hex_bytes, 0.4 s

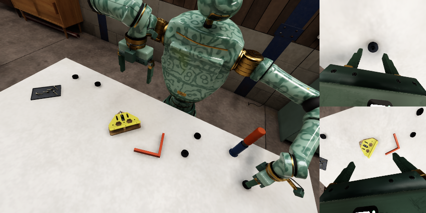R -43 368 472, 0 100 0, 89 0 -45, 110. L 516 647 174, 0 100 0, -91 0 -42, 58. Base. Camera 711, 11 75 65, 99 -14 0

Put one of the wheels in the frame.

80080080080080080000081E7F59CE80080080078D800800800
